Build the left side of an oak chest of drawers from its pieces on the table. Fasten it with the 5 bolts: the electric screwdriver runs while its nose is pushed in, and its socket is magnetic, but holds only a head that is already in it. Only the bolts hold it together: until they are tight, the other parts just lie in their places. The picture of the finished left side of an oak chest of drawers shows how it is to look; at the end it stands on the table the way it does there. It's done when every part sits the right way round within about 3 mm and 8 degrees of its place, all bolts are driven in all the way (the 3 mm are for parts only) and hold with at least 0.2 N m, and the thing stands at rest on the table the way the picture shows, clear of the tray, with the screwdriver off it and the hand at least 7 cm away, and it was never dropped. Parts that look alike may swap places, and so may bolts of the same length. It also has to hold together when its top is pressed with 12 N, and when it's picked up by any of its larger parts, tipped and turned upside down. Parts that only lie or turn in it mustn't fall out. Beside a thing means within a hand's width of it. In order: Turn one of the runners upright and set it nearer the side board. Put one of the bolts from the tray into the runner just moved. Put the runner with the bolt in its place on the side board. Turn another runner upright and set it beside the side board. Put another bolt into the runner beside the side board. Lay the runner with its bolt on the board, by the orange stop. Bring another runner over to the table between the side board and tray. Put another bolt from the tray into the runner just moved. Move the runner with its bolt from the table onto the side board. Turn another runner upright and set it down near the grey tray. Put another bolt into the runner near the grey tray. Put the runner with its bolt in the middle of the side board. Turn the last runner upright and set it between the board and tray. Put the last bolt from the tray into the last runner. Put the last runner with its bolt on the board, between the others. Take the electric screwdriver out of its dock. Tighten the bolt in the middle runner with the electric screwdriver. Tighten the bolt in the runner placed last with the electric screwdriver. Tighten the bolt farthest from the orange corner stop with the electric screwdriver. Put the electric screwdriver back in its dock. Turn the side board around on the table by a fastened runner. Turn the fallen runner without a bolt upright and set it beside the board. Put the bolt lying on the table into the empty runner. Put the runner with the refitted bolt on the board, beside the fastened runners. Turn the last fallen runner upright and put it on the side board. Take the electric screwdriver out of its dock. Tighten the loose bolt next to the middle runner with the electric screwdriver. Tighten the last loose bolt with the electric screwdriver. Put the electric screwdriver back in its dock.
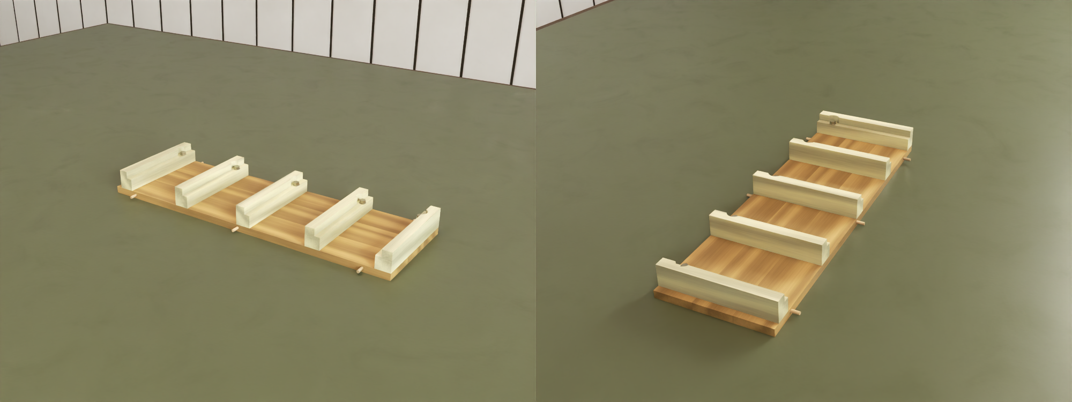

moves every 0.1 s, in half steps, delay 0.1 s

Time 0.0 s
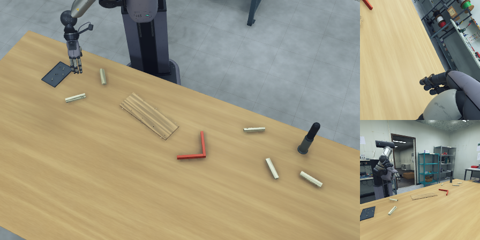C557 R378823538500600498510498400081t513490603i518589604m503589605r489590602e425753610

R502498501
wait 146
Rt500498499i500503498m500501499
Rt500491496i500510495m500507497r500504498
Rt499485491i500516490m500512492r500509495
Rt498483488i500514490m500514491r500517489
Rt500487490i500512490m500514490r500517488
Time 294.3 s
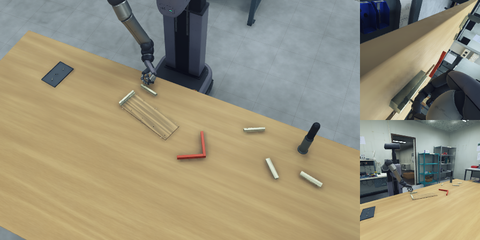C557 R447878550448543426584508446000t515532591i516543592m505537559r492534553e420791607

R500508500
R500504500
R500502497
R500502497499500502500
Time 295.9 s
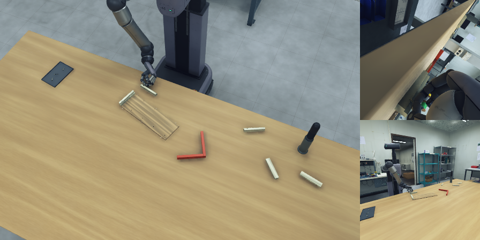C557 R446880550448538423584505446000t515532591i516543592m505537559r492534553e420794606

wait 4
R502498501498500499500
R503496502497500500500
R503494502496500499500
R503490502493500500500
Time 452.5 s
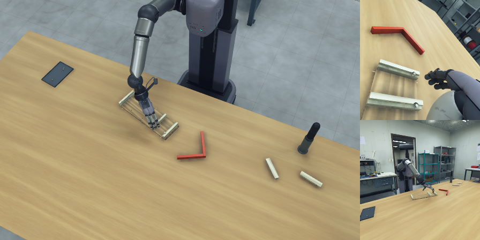C557 R462872496521598505530498405081t512477596i518602597m504602598r489603595e462785573

B500531500
B500538500
B499544500
B499549500
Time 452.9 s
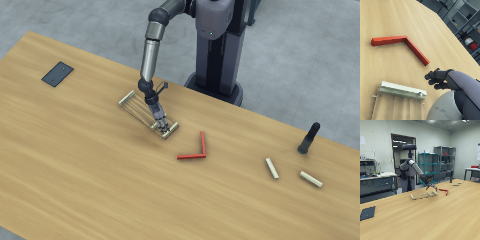C557 R477872489520598505530498405081t512477596i518602597m504602598r489603595e476786566

B500554500
B500559500
B499563500
B499567501
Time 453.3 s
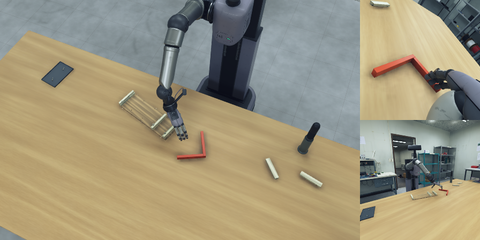C557 R503872477520598505530498405081t512477596i518602597m504602598r489603595e499786556

B500569501
B500571500
B499572500
B499572500
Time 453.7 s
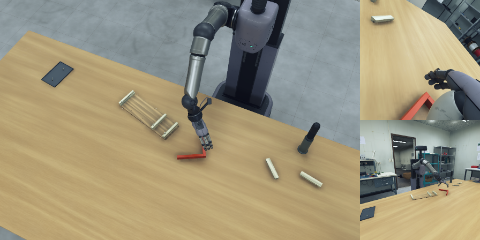C557 R528872465520598505531498405081t512477596i518602597m504602598r489603595e527786543

B500571500
B500570500
B499568500
B499565500
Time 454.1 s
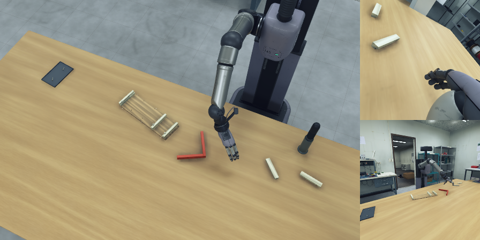C557 R556872452520598505531498405081t512477596i518602597m504602598r489603595e554786530

B500561500
B500557500
B500552500
B499546501
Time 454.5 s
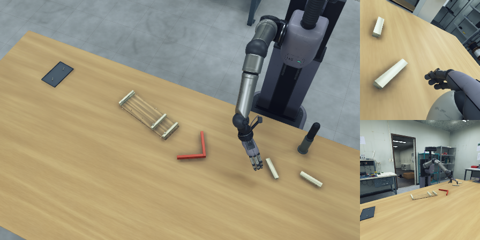C557 R579872442520598505531498405081t512477596i518602597m504602598r489603595e577786519

B499540501
B500534500
B500528500
B500520500
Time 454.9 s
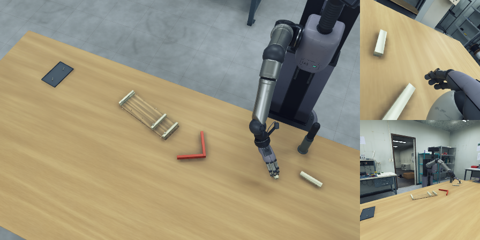C557 R593872435520598505531498405081t512477596i518602597m504602598r489603595e591786513

B500513500
hold
hold
hold
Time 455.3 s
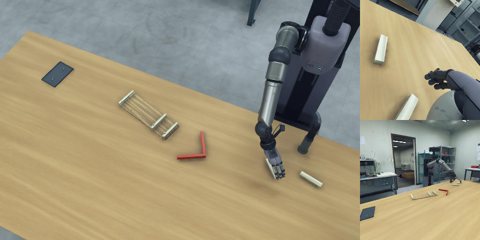C557 R596872434520598505531498405081t512477596i518602597m504602598r489603595e594786511

hold
hold
hold
hold
